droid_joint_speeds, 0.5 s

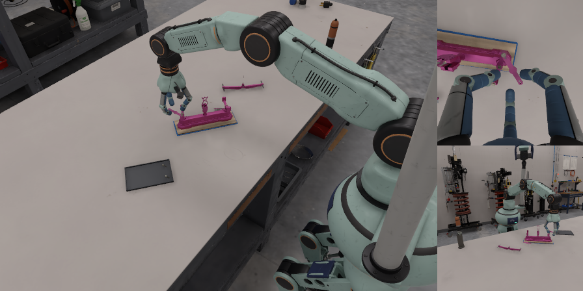R joints -3 58 48 0 65 -30, 659 33 86, 0 0 -100, 84 54 0, 40, tips 0 -27 146, 24 14 146, -24 14 146. Torso joints 253. Base. Camera -14 649 836, 42 -54 -73, -79 -61 -1

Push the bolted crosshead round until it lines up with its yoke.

[0.01, -0.02, 0.04, 0.00, -0.02, 0.16, 0.72, 0.000, 0.000, 0.000, 0.000, 0.000, 0.000, 0.000, 0.000, 0.000, 0.000, 0.000, 0.000, 0.000]
